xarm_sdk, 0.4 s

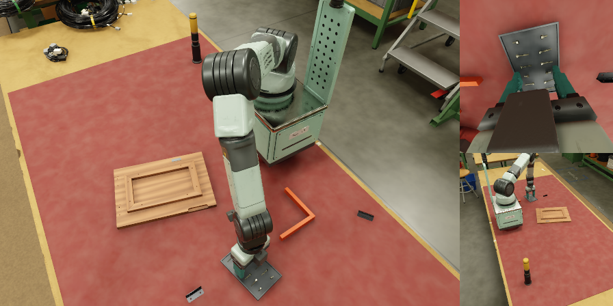R 318 350 784, 0 1 -100, 98 21 1, 65. Camera 552 655 1690, -33 -57 -76, -86 51 -1
arm.set_servo_cartesian([317.8, 350.0, 783.9, 179.7, -0.2, 101.9])
arm.set_gripper_position(584)

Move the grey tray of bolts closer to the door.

arm.set_servo_cartesian([318.4, 350.8, 780.8, 179.6, -0.2, 101.8])
